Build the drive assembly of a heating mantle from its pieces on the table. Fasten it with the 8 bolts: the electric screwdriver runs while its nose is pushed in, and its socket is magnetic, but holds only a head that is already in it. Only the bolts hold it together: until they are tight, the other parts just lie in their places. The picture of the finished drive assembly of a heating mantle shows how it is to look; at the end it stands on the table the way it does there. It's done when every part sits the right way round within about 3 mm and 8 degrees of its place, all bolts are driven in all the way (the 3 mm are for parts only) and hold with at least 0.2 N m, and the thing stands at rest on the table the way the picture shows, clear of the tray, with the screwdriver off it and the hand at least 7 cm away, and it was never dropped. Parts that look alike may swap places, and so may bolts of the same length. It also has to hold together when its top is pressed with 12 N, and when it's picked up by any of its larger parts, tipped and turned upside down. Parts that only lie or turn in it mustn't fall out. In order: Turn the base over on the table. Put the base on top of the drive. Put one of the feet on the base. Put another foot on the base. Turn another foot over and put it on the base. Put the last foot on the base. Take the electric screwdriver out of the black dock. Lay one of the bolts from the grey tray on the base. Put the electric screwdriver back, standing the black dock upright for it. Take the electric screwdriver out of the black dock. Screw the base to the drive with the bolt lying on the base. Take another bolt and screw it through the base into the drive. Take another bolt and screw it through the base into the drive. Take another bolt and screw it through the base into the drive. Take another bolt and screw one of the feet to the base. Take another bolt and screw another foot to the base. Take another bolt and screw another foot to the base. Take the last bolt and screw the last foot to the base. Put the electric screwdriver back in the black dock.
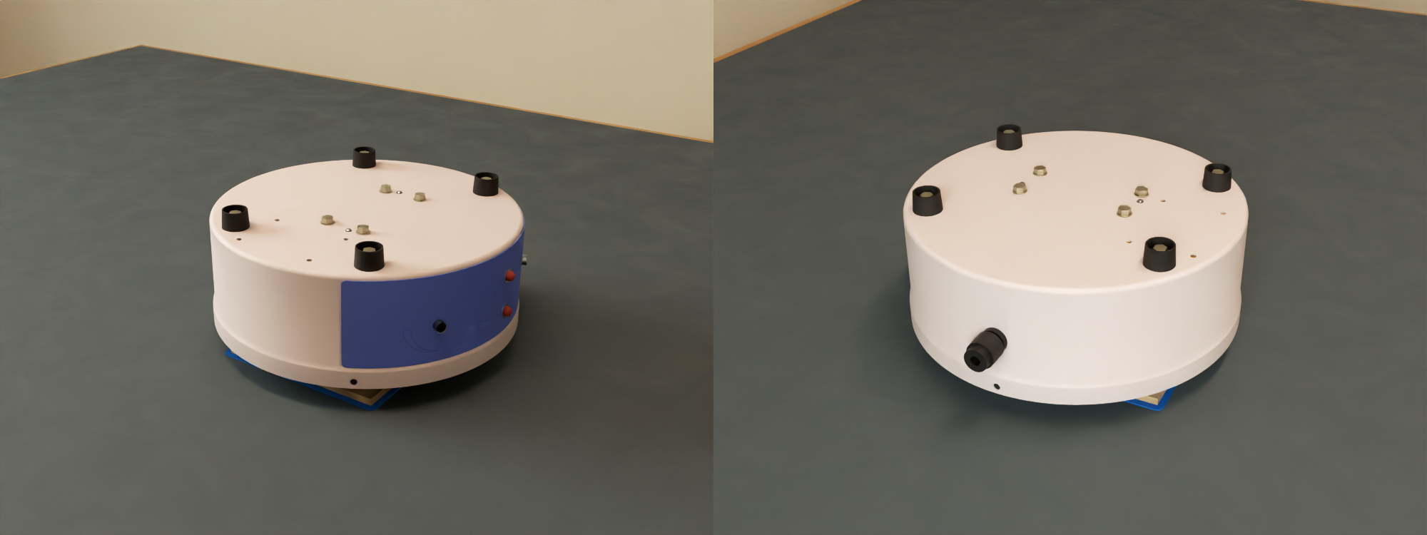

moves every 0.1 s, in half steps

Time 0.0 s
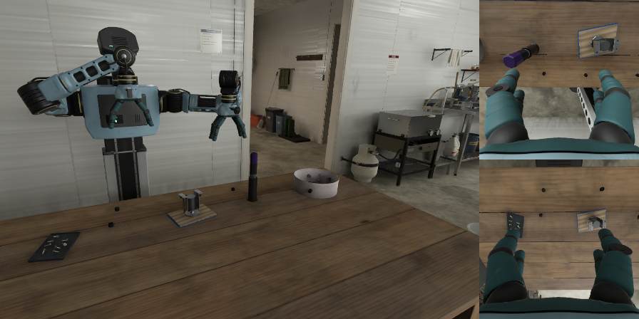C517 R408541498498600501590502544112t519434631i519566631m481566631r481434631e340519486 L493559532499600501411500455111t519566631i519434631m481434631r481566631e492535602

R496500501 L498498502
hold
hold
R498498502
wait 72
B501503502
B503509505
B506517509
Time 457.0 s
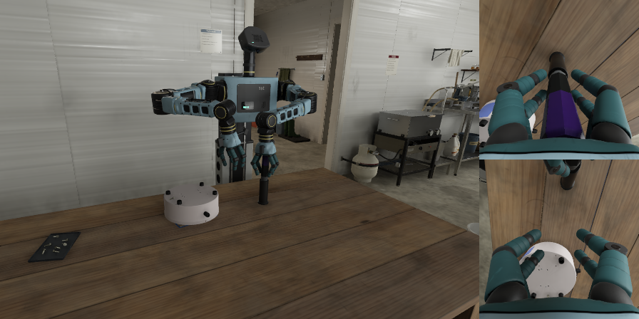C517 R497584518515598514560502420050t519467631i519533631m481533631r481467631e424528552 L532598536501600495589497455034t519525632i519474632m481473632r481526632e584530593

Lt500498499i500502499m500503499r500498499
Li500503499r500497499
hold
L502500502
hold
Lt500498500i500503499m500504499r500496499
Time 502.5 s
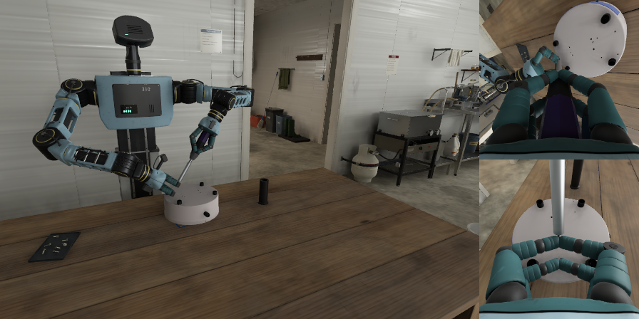C517 R445603496565556551561501421000t519495609i519505608m481505609r481495609e338560494 L463568510454582465586551506000t520506628i519492629m481493629r481508629e509525602

L496498499479538484500
L496500499479538484500
R498498502 L498500502479538484500
L497500504477538483500
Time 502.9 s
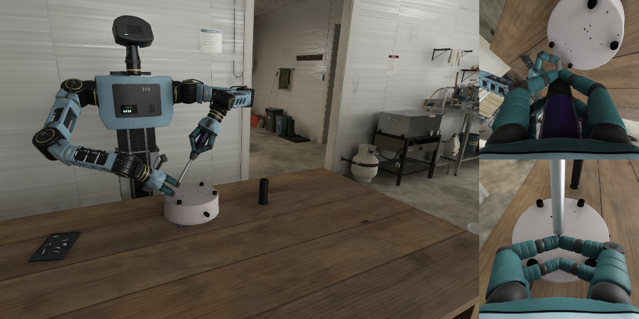C517 R445603496565556551561501421000t519495609i519505608m481505609r481495609e338560494 L464568510454582465589541479000t520506628i519491629m481493629r481508629e509526602

L497498504477538483500
L495498503477538483500
Ri499486486 L496496501479538484500
L496498501479538484500
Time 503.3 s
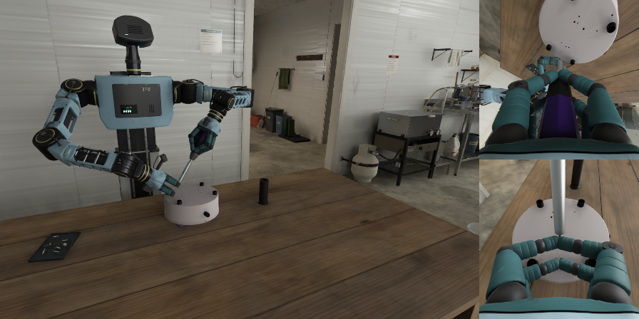C517 R445603496565556551561501421000t519496608i519503607m481505609r481495609e338560494 L464568510454581464584527454000t520506628i519491629m481493629r481508629e509526603

R498500502t500510491i500488489m500484486r500516486 L496498501479538484500
L498498502479538484500
L498498502479538484500
Rt500509492 L498498502479538484500
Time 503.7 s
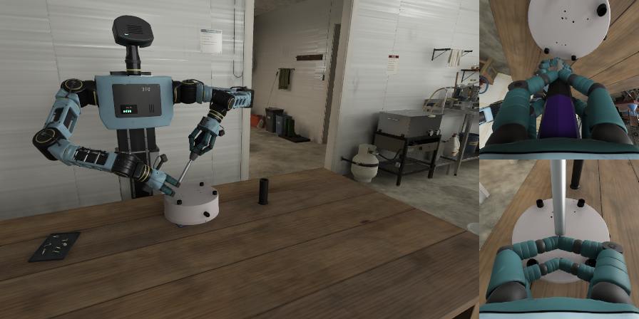C517 R445603496565556551561501421000t519496608i519503607m481505609r481495609e338560494 L464569510454581464573511432000t520506628i519491629m481493629r481508629e509527603

L498498502479538484500
L496498501480534486500
L496500501488522489500
hold
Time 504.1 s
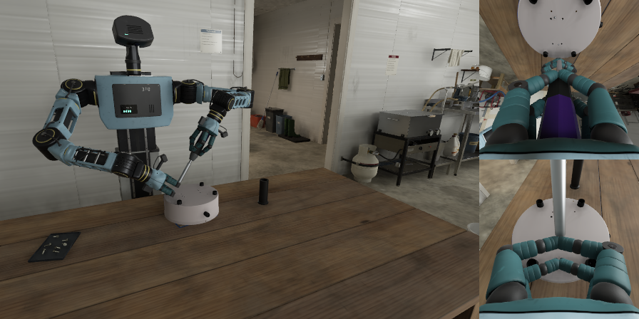C517 R445603496565556551561501421000t519496608i519503607m481505609r481495609e338560494 L464569510454581464560498420000t520506628i519491629m481493629r481508629e509527603

hold
L496500501
hold
L496498501
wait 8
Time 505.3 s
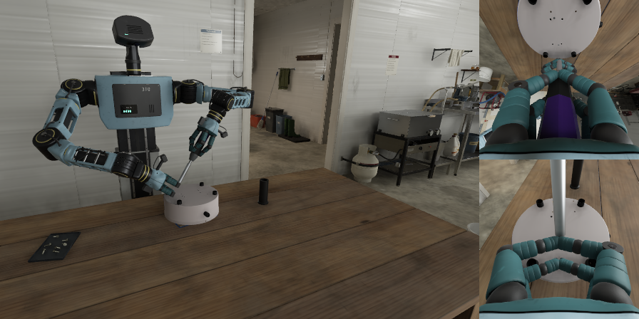C517 R445603496565556551561501421000t519496608i519503607m481505609r481495609e338560494 L463569510455582464560498420000t520506628i519491629m481493629r481508629e509527603

hold
hold
hold
hold
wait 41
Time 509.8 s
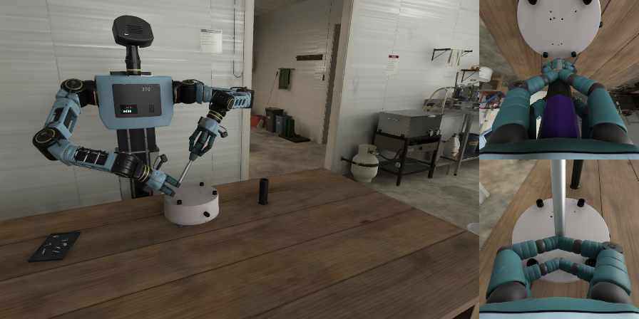C517 R445603496565556551561501421000t519496608i519503607m481505609r481495609e338560494 L464569510455582464560498420000t520506628i519491629m481493629r481508629e509527603

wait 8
L501492504
L505488507
L506482509
L508480512
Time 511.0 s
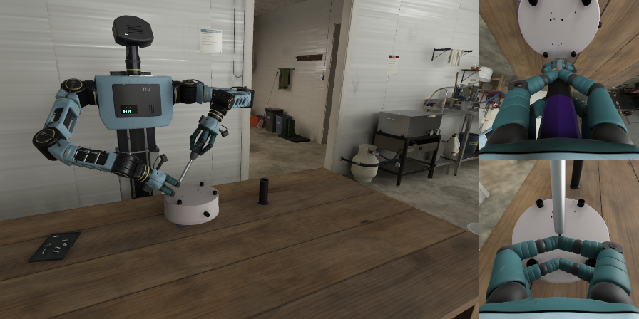C517 R445603496565556551561501421000t519496608i519503607m481505609r481495609e338560494 L464568510454581464560498420000t520506628i519491629m481493629r481508629e509527604

L504484509
hold
L498494502
hold
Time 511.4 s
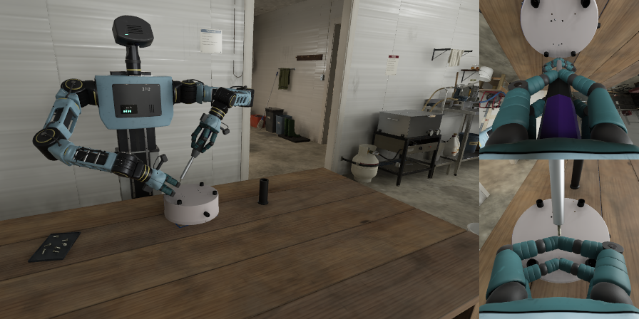C517 R445603496565556551561501421000t519496608i519503607m481505609r481495609e338560494 L465566511454581464560498420000t520506628i519491629m481493629r481508629e509526605

hold
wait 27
Rt500508493i500489491m500485487r500515487
Rt500502496i500496495m500493492r500507492
Rt500493500i500506501m500504498r500496498
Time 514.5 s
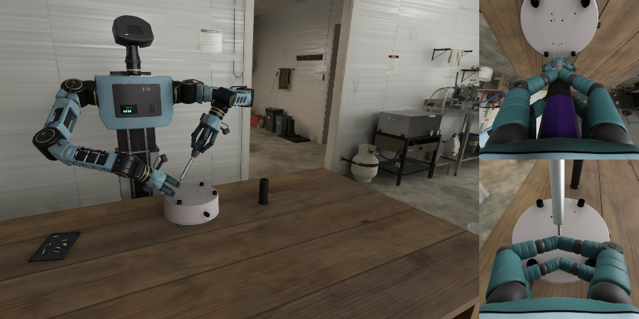C517 R445603496565556551561501421000t519495608i519504606m481505609r481494608e338560494 L465566511454581464560498420000t520506628i519491629m481493629r481508629e509526605

Rt500490501i500511502m500510500r500490500
Rt500491502i500511503r500491501
hold
hold
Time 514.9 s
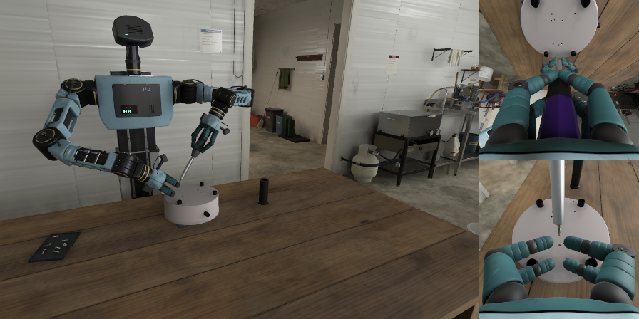C517 R445603496565556551561501421013t519485609i519514609m481514609r481485609e338560494 L465566511454581464560498420000t520506628i519491629m481493629r481508629e509526605

hold
R496496499 L498494502500498500500
R491490496 L501486506504494501500
R483484493 L501480506510488500500
R476478487 L494480501518478500500
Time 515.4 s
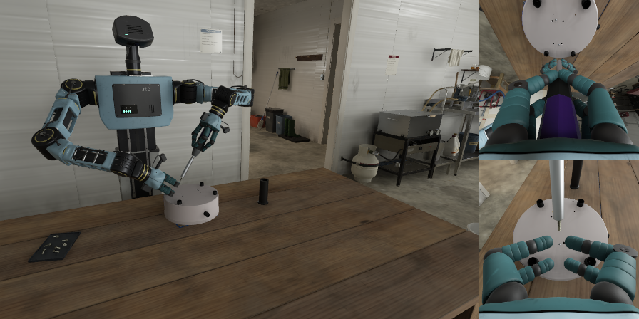C517 R445602495565556551561501421014t519485609i519515609m481515609r481485609e337560494 L466565512455582464561499421000t520506628i519491629m481493629r481508629e509526605

R471478484500500502500 L485484495525470499500
R465486481499502506500 L481490492527466499500
R454498477498506512500 L479492492527464499500
R435508467496510520500 L479494492527462497500
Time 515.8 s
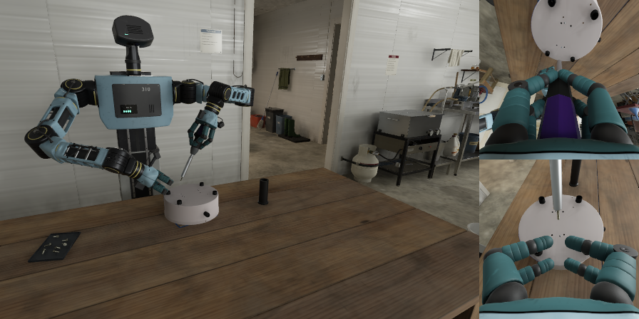C517 R439600491564559549559502420014t519485609i519515609m481515609r481485609e333558492 L463563511462587470576511436000t520506628i519491629m481493629r481507629e509525598

R415510457495514526500 L479496492525462497500
R401508452494518531500 L479496492525462497500m500521488
R395508451493520533500 L479498494523462496500
R397510453493522533500 L479498494524460494500
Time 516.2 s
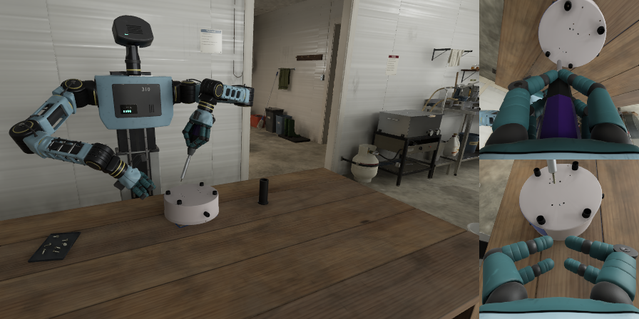C517 R422601483558571540550509414014t519485609i519515609m481515609r481485609e321552491 L460563509470592476589518458000t520505628i519492629m481493629r481507629e508524590

R399514454492522531500t500499500m500501500r500499500 L479498494522460494500
R401518452492522531500 L479500492520460492500
R403524453490522531500t500498500i500502500m500502500r500498500 L477500491520460492500
R403532455490522531500t500499500r500499500 L477502491520460492500
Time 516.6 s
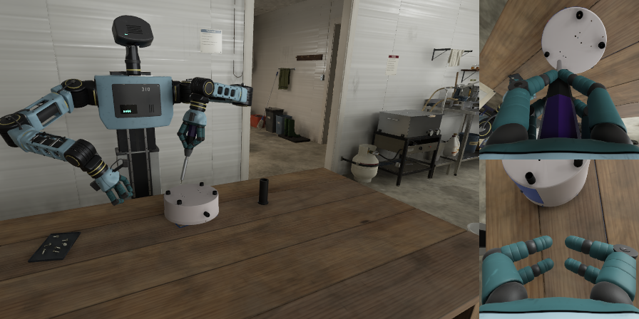C517 R405605474548583529535512407015t519484609i519515609m481516609r481484609e311547491 L457563508479596482597518484000t520505628i519492629m481493629r481507629e506523582

R404538457490522529500t500498500i500502500m500502500r500498500 L477502493518460491500
R403540457491522527500 L479502492516460491500e483486454
R403542457489522526500t500498500i500502500m500502500r500498500 L479502492514460491500
R403542455487524526500 L479502492514458491500
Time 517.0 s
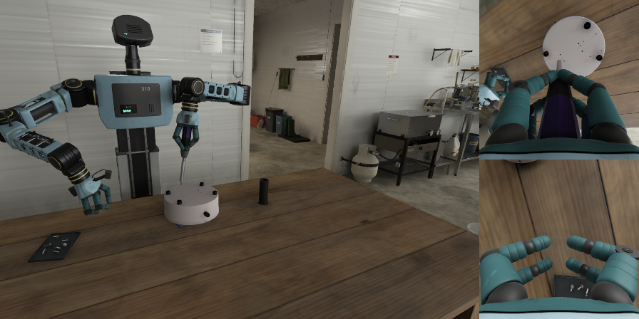C517 R389611467539590519522512403019t519482609i519517609m481517609r481483609e303544494 L453564506487598488599514507000t520505628i519492629m481493629r481507629e503521573

R407544453487524524500t500498500i500502500m500502500r500498500 L479504494514458489500
R411544454487524524500 L479506492514458489500
R419548458488522522500i500502500m500502500 L479510492512462488500
R435556467488518518500i500501500m500501500r500499500 L483516495508468489500i500522488
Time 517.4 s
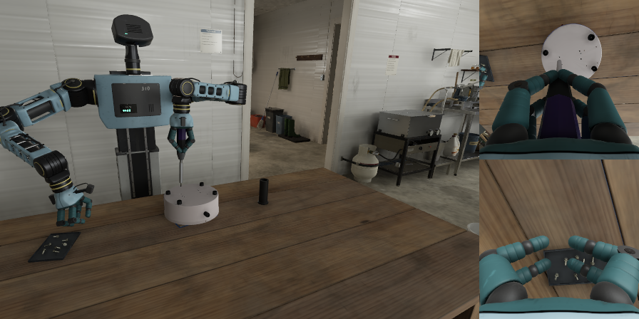C517 R371620458525597506504505400023t519480609i519519609m481519609r481481609e299543496 L449566504497600496593505536000t520505628i519492629m481493629r481507629e499519565

R455560479491512513500 L488524500505478493500
R475554491 L493530503503488496500
R489538496 L497528504
R496522499 L499518504t498488494
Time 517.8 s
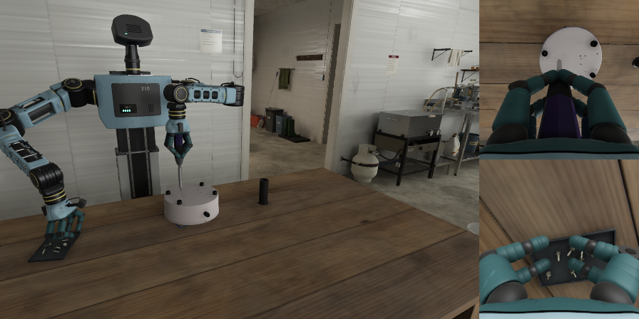C517 R365629454520598502499502400024t519480609i519520609m481520609r481480609e299545497 L448571504500600499589500545000t520505628i519492629m481493629r481507629e497521562

R500508502
L499498504
Lm500521488
Lr500477487
hold
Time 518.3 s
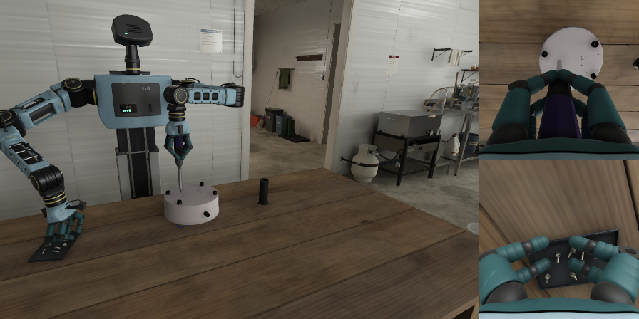C517 R365631454520598502499502400024t519480609i519520609m481520609r481480609e300546497 L447572504500600499589500545000t520505628i519492629m481493629r481507629e497521562

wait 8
L500498502
L500500500
L500502500
L500504502
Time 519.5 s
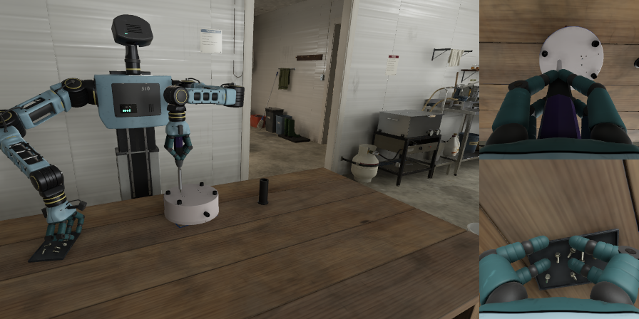C517 R365631454520598502499502400024t519480609i519520609m481520609r481480609e300546497 L447572504500600499589500545000t520505628i519492629m481493629r481507629e497522562

L500506502
L499506504
L502506502
hold
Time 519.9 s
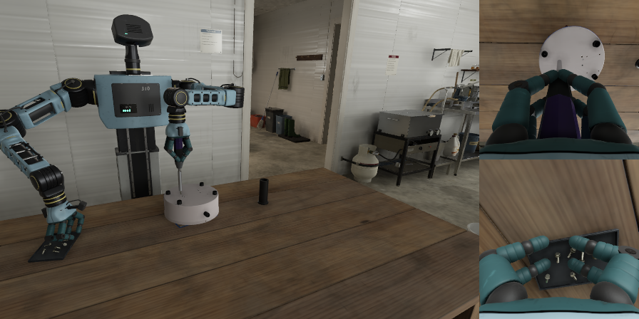C517 R365631454520598502499502400024t519480609i519520609m481520609r481480609e300546497 L447574504500600499589500545000t520505628i519492629m481493629r481507629e497522562

L502502502
L499500504
L499500504
hold
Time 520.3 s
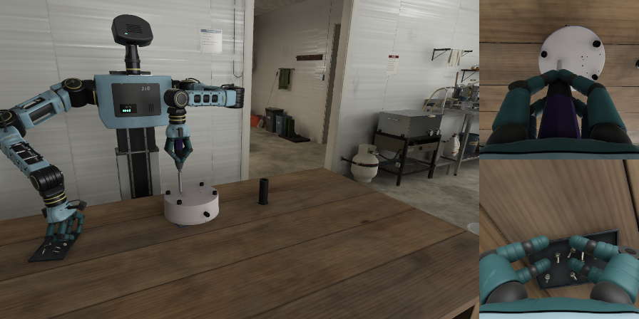C517 R365631454520598502499502400024t519480609i519520609m481520609r481480609e300546497 L447575504500600499589500545000t520505628i519492629m481493629r481507629e497523562

hold
L500500502
hold
hold
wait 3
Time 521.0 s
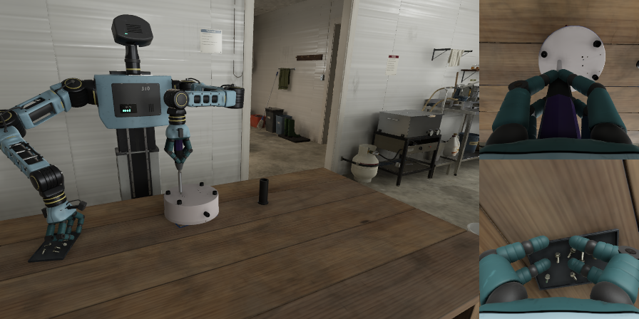C517 R365631454520598502499502400024t519480609i519520609m481520609r481480609e300546497 L447575504500600499589500545000t520505628i519492629m481493629r481507629e497523562

Le498522498
hold
hold
hold
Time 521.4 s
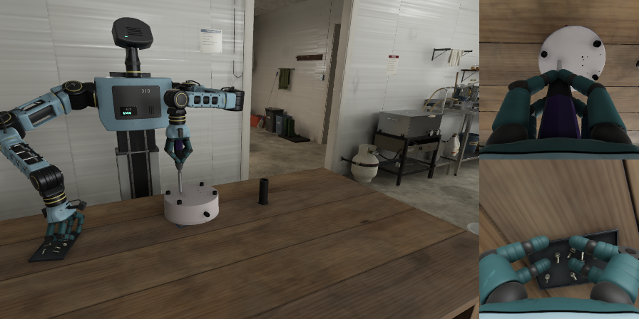C517 R365631454520598502499502400024t519480609i519520609m481520609r481480609e299547497 L447575504500600499589500545000t520505628i519492629m481493629r481507629e497526562

hold
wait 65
L499502504
L499504504
hold
